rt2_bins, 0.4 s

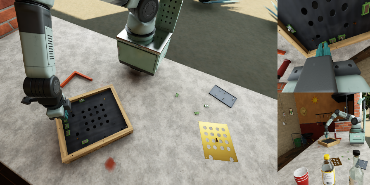R 541 -139 86, 9 -10 -99, 76 65 0, 6. Camera 604 231 644, -51 -19 -84, -44 89 6

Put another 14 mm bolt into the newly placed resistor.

0 129 128 124 128 128 128 255
